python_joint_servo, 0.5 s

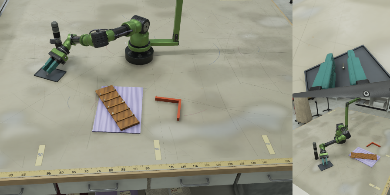R joints 37 78 -66 114 112 109 25, 151 -511 37, 66 -61 -44, -69 -73 0, 26. Camera 1506 -97 1079, -73 7 -68, 8 100 2
arm.servo_j([0.653, 1.354, -1.148, 1.982, 1.961, 1.911, 0.430])
arm.gripper.move(0.026)

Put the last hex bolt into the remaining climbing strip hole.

arm.servo_j([0.655, 1.388, -1.134, 1.972, 1.992, 1.917, 0.423])
arm.gripper.move(0.022)
